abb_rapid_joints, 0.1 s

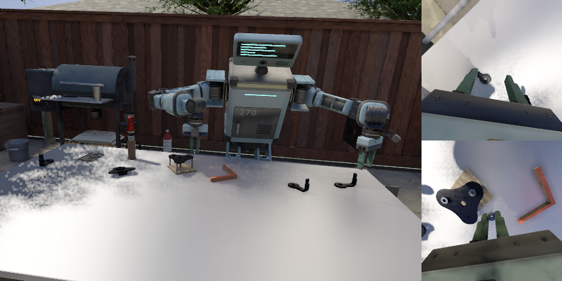R joints 97 66 -71 117 -98 93 -130, 445 -329 114, 0 0 -100, 0 100 0, 16. L joints 105 48 -70 74 78 -97 59, 600 383 135, 0 0 -100, 58 -81 0, 60. Torso joints 388. Base. Camera 1684 -258 522, -96 0 -28, -1 100 5
T_ROB_R: MoveAbsJ [97.2,65.7,-71.3,116.8,-97.9,93.0,-130.3], vmax, fine, tool0;
T_ROB_R: g_MoveTo 15.6;
T_ROB_L: MoveAbsJ [104.7,47.5,-69.5,73.6,78.1,-97.2,59.2], vmax, fine, tool0;
T_ROB_L: g_MoveTo 60.2;
Set_torso [387.8];
Set_base [0.0,0.0,0.0];

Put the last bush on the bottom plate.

T_ROB_R: MoveAbsJ [96.4,69.5,-70.4,113.1,-97.4,91.9,-137.6], vmax, fine, tool0;
T_ROB_R: g_MoveTo 9.7;
T_ROB_L: MoveAbsJ [104.7,47.5,-69.5,73.5,78.1,-97.2,59.2], vmax, fine, tool0;
Set_base [0.0,-0.1,0.0];
